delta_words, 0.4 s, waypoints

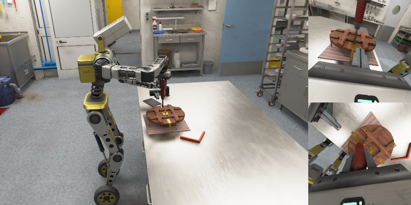R 53 679 1727, 0 100 0, 92 0 -40, 31. L 17 814 1841, 12 10 -99, -99 0 -12, 2. Base. Camera 926, -1 42 91, 100 1 0

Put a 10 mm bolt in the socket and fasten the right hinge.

R left 11 up 33 away 34 tipaway 0 close 31 L right 0 close 2 B500500500
